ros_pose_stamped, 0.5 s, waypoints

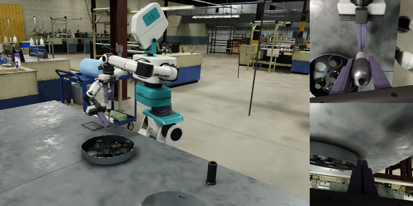R 417 84 835, -24 80 -56, -96 -29 0, 2. L 411 98 1002, 1 -1 -100, -90 -44 -1, 36. Base. Camera 932 1531 1409, -49 -83 -27, -86 50 3
right_pose: {position: {x: 0.4169, y: 0.0840, z: 0.8349}, orientation: {x: -0.709, y: 0.525, z: 0.379, w: 0.280}}
right_gripper: {position: 0.0016}
left_pose: {position: {x: 0.4108, y: 0.0980, z: 1.0018}, orientation: {x: -0.848, y: 0.529, z: -0.007, w: 0.001}}
left_gripper: {position: 0.0356}
base: {forward: 0.0000, left: 0.0000, turn_left: 0.000}

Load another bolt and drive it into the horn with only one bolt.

right_pose: {position: {x: 0.4172, y: 0.0836, z: 0.8357}, orientation: {x: -0.708, y: 0.524, z: 0.380, w: 0.282}}
right_gripper: {position: 0.0000}
left_pose: {position: {x: 0.4113, y: 0.0985, z: 1.0009}, orientation: {x: -0.986, y: 0.166, z: -0.004, w: 0.003}}
left_gripper: {position: 0.0004}
base: {forward: -0.0001, left: 0.0001, turn_left: 0.000}
